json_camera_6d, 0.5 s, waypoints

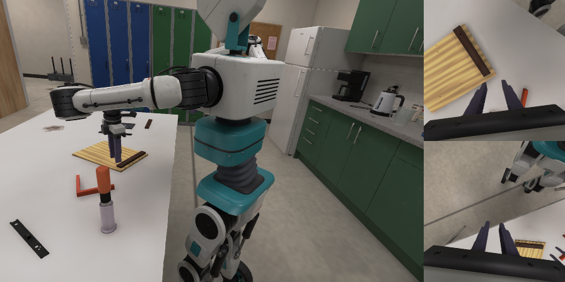R -95 -163 1171, -11 91 40, -41 32 -85, 27. L -429 73 975, -11 91 40, 70 36 -62, 43. Base. Camera 578, 11 -91 -40
{"right": {"position": [-0.095, -0.163, 1.171], "rotation": [0.903, 0.260, -0.342, -0.415, 0.321, -0.851], "gripper": 0.027}, "left": {"position": [-0.429, 0.073, 0.975], "rotation": [0.706, -0.209, 0.677, 0.700, 0.356, -0.619], "gripper": 0.043}, "base": [0.000, 0.000, 0.000]}

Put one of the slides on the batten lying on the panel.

{"right": {"position": [-0.095, -0.163, 1.170], "rotation": [0.903, 0.260, -0.342, -0.415, 0.322, -0.851], "gripper": 0.027}, "left": {"position": [-0.468, 0.125, 0.851], "rotation": [0.948, -0.029, 0.317, 0.300, 0.412, -0.861], "gripper": 0.037}, "base": [0.000, 0.000, 0.000]}
